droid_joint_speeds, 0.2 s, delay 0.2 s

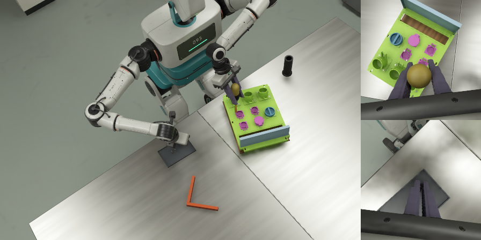R joints 81 72 -84 111 -74 87 -87, 356 -286 21, -20 28 -94, 82 58 0, 6. L joints 130 6 -107 104 -74 78 -73, 420 -7 169, 36 10 -93, 26 -97 0, 35. Torso joints 227. Base. Camera 1211 -631 1663, -49 21 -85, 58 80 -14

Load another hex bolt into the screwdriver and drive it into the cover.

[0.00, 0.00, 0.00, 0.00, 0.00, 0.00, 0.00, 0.85, 0.01, 0.00, 0.01, 0.01, 0.00, 0.00, 0.02, 0.82, 0.000, 0.000, 0.000, 0.00]
